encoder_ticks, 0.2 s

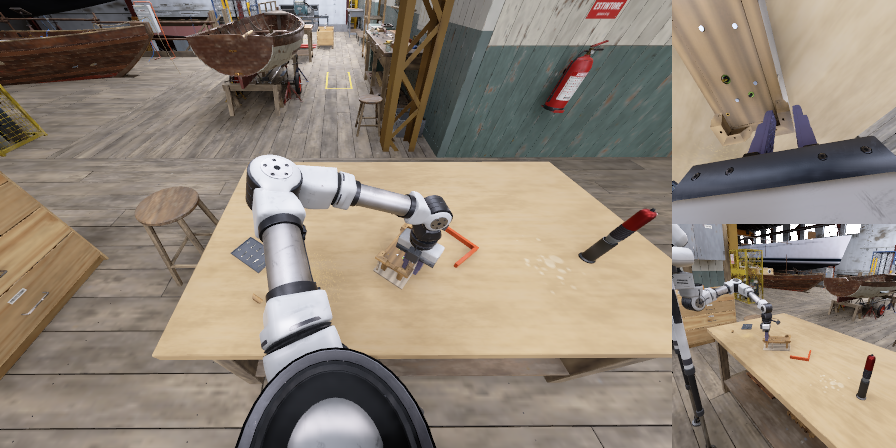R joints -24 102 106 113 84 71 -46, 629 -228 94, -1 0 -100, -65 -76 1, 25. Torso joints 643. Base. Head 0 46. Camera 251 0 675, 69 0 -72, 0 -100 0
1778,3214,3250,3339,3003,2855,1521,25,643,0,0,2048,2047,2572

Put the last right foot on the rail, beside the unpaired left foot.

1772,3228,3230,3342,2983,2867,1526,25,643,0,0,2048,2047,2573
